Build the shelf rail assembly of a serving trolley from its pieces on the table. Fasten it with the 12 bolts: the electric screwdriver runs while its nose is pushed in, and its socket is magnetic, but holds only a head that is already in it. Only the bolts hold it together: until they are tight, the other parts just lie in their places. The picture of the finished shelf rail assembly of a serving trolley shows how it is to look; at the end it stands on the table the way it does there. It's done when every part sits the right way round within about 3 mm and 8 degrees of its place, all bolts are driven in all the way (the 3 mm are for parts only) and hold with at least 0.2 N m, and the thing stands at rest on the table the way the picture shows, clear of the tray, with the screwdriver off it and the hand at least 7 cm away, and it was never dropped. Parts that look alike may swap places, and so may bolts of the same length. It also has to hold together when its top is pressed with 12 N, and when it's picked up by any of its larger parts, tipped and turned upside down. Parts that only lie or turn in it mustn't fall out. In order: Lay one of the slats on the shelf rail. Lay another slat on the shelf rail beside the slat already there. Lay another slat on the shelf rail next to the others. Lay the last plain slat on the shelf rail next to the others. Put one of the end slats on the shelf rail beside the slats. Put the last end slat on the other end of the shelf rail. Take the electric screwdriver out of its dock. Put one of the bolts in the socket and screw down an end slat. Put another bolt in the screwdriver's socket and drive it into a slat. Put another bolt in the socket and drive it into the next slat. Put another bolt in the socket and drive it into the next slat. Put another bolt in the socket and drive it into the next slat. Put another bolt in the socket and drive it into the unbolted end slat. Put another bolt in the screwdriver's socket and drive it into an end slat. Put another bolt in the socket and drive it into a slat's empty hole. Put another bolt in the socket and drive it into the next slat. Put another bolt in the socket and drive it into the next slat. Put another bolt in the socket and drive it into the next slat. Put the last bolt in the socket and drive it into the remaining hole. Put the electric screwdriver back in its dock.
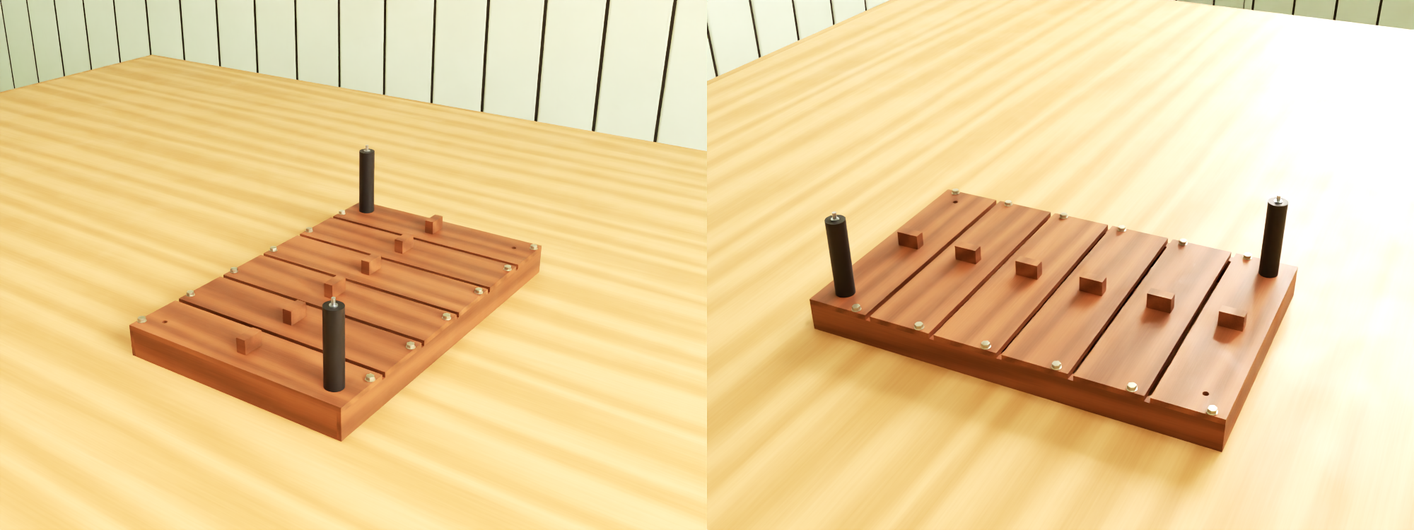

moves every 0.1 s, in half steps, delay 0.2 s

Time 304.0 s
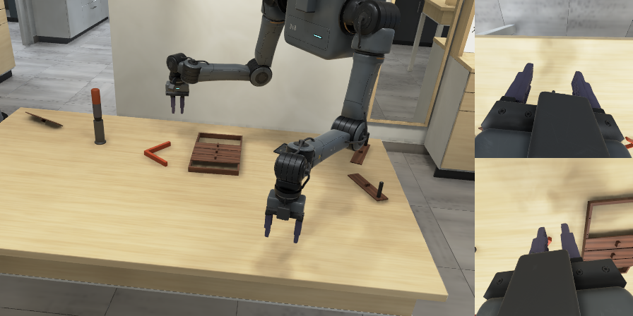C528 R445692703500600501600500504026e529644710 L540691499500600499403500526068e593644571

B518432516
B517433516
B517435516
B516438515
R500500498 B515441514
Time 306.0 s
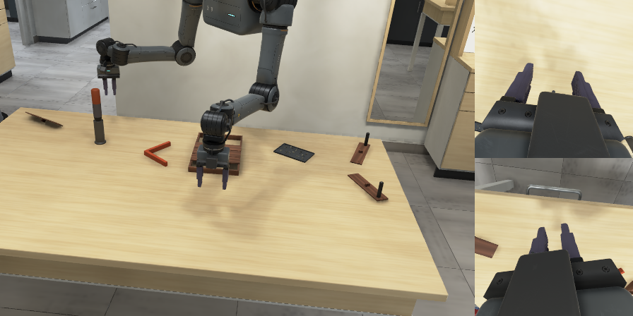C528 R366692744500600500598500519026e448644764 L492691557500600499401500510068e533644636

hold
hold
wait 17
R496500498500498500500 L496500500
R487500493500494500500 L490500499498500502500
R470496485500490500518 L478496499496500504500
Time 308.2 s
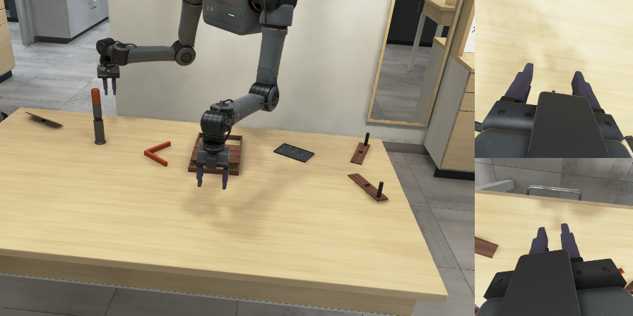C528 R366692744500600501598500520026e448644764 L492691557500600499401500510068e533644636

R453494477500482500500 L464490498495500507500
R436488469500476500500 L447484498493500509500
R425482462500472500500 L438474501491500511500
R421476461500470500500 L432462500489500513500
R419470463498468500500 L429452496489500513500
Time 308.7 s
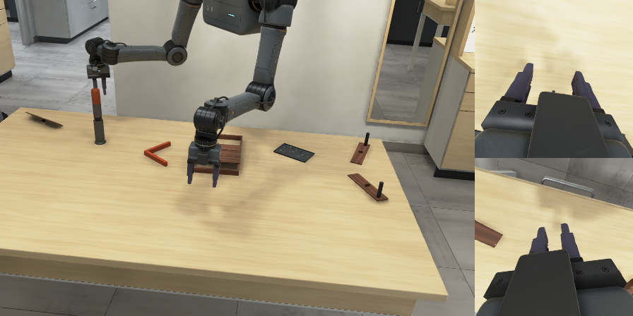C528 R354690738500600501594499535029e439643758 L482689557494600495401495510068e530644637

R419464463498468500500 L429440496489500511500
R421456461500470502500 L429430496489500513500
R423448461500470502500 L429418496489500513500
R423442461500468500500 L431406496489500513500
R421436461498468500500 L437406497491500511500
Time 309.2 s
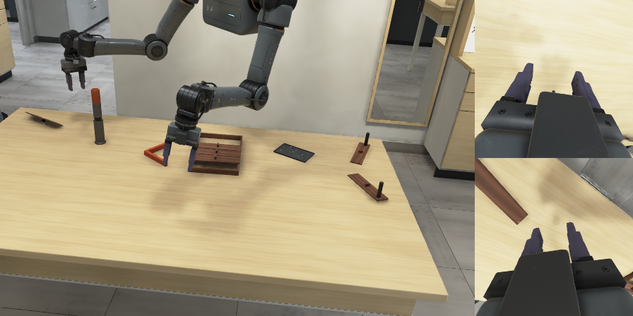C528 R332680727500600500579499561044e419635747 L462672556482597484402483511068e523642635

R423430461498470502500 L446414500493500509500
R428430466500472502500 L460432503495500509500
R434434469500474500500 L476452501497500506500
R449446476498480500500 L486472500
R466462484498488502500 L496488498
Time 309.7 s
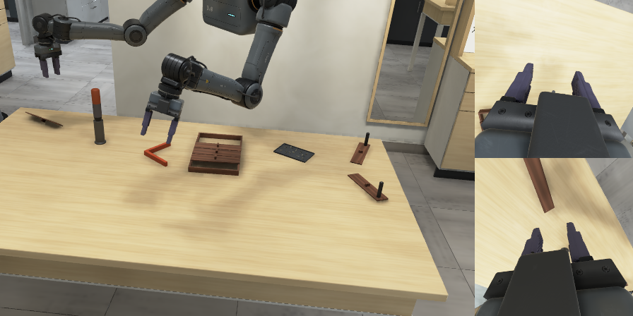C528 R311662717500600500558500582044e399618737 L448650556473594477404475513068e516638628

R483482492500492502500
R494494497
R500500500500500500500
R500500500
hold
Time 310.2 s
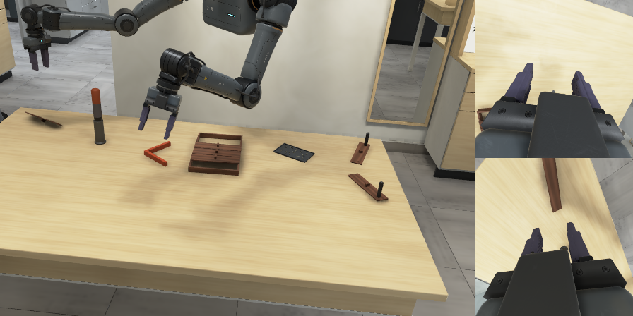C528 R304655713500600500550500587044e391607733 L447647556472593477404475513068e515637626

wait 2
R500506500 L500508500
R500518500e500518500 L500518500e500520502
R500530500e500534500 L500530500e500534498
R502540500e500544500 L500540502e502544498
R500546500e500548500 L500546500e502550500
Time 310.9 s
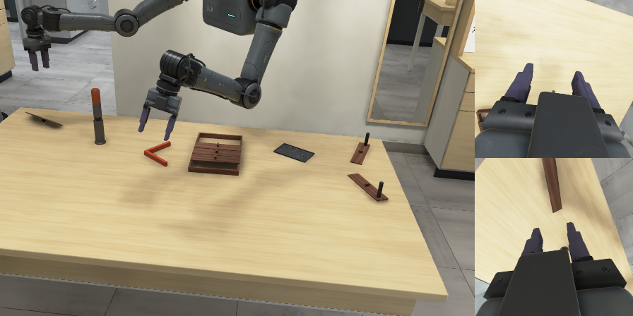C528 R304656713500600500550500587044e392608733 L447649555472593477404475513068e515639627

R500556500e500556500 L500556500e500558500
R500562500e498564498 L500562500e500566498
R500568500e496572498 L500566500e500576496
R500568500e493578495 L500568500e497586494
R500568500e491584493 L500570500e495596493
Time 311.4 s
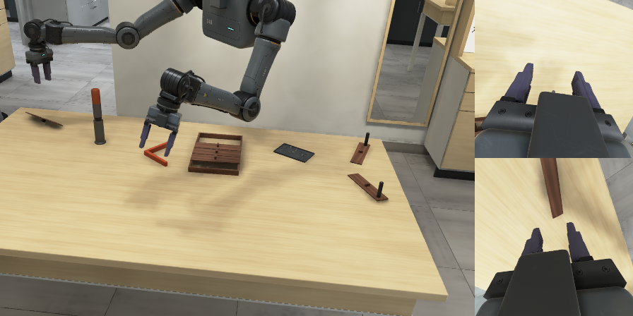C528 R304671713500600500550500587044e392622733 L447664556472593477404475513068e516652627

R498566500e489588491 L500566500e495602489
R498562500e487592489 L500560500e492608485
R498554500e485590490 L498554500e492608483
R496546500e482586488 L498546500e492606481
R496536498e480578488 L498536500e491600479
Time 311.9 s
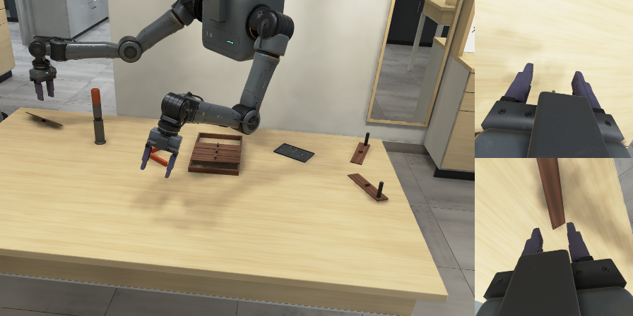C528 R304690713498600499550501587044e394637734 L447682556473593477404475513068e516665629

R496524498e480568488 L500526498e491590479
R496512500e482552488 L500514498e492572481
R498504500e485536490 Le492554485
Re489522491 Le493536489
hold
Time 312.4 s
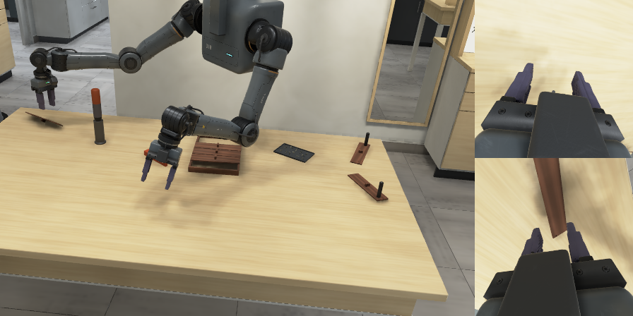C528 R304699713499600499550501587044e393648734 L447692556473593477404475513068e516677628

hold
hold
hold
hold
hold
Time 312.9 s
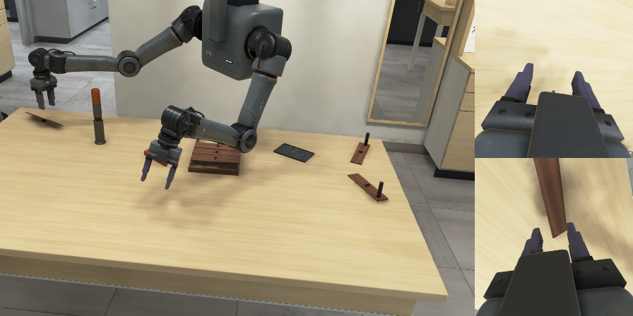C528 R304698713500600500550500587044e391651733 L447691556472593477404475513068e515681626

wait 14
R500504500
R502512500
R504522498
R506536497
R508548497
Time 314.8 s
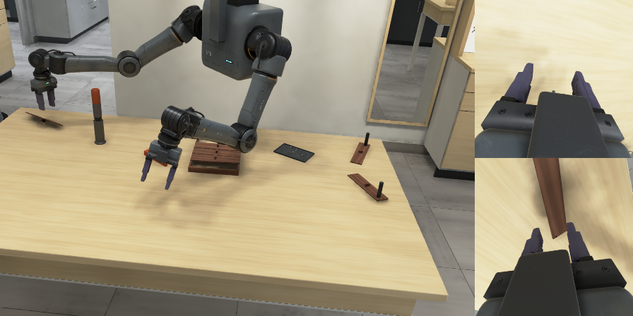C528 R304700713500600500550500587044e392651733 L446691556472593477404475513068e515681626

R508554497
R506548497
R502536498
R500524500
R498514500
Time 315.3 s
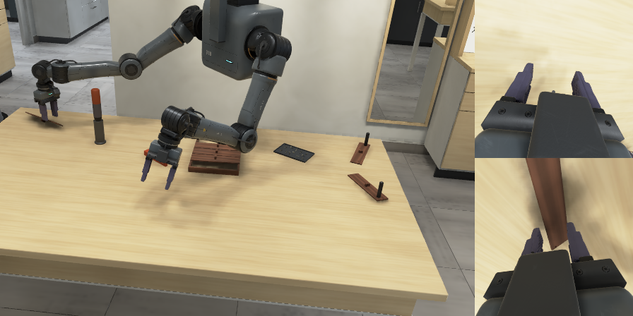C528 R306712713500600500550500587044e394654731 L447691556472593477404475513068e515681626

R500508500
hold
hold
R498500500500500500497
hold
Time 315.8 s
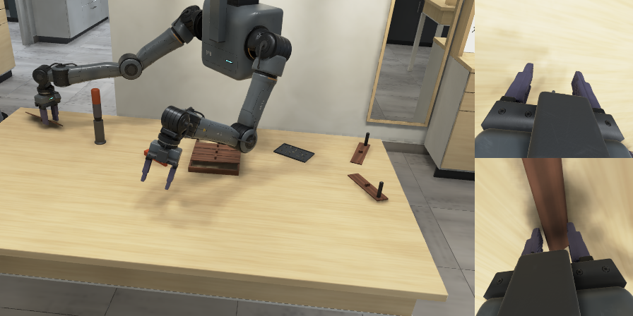C528 R306716713500600500550500587044e394653731 L447691556472593477404475513068e515681626

hold
R502500500500500500497
hold
R500502500500500500497
hold
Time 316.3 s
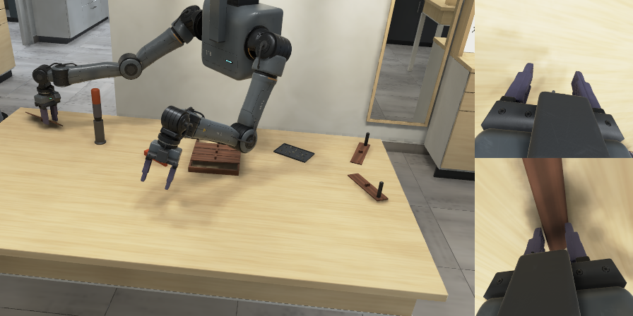C528 R306716713500600500550500587038e393653731 L447691556472593477404475513068e515681626

R500498500500500500497
hold
R500502500500500500497
hold
R500500500500500500497
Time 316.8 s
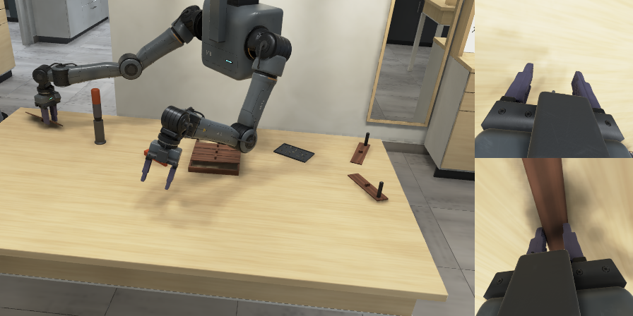C528 R306716713500600500550500587028e394653731 L447691556472593477404475513068e515681626

hold
R500500500500500500497
hold
R500500500500500500497
hold
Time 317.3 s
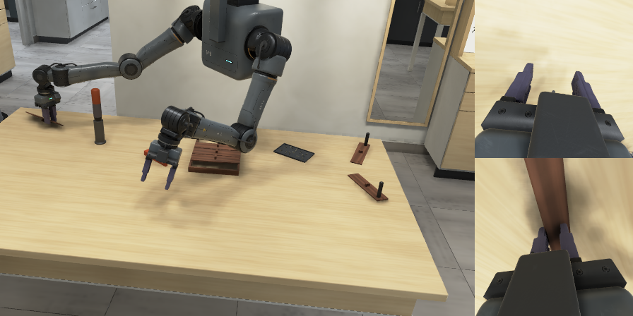C528 R306716713500600500550500587023e393653731 L447691556472593477404475513068e515681626

R500502500500500500497
hold
R500504500
hold
hold
R500502502
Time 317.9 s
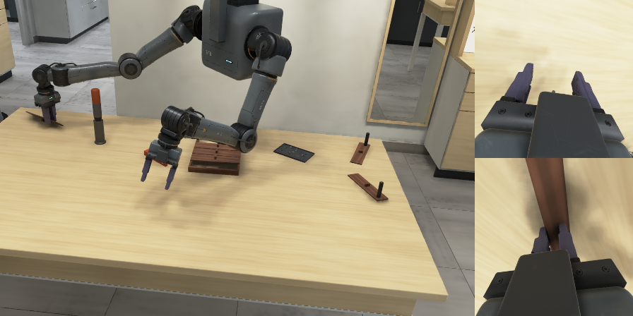C528 R306716713500600500550500587020e393653731 L446691556472593477404475513068e515681626

R502500504
R503498508500502500497
R505498509
R505496511
R505494509498500500497
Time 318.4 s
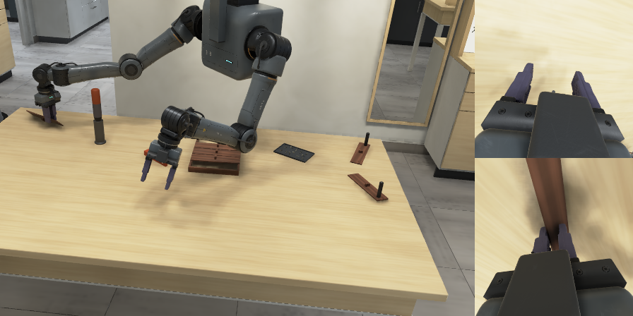C528 R306715713500600500551500586019e394654732 L446691556472593477404475513068e515681626

R505494509
R500500498500500500497
hold
R498502496500500500497
hold
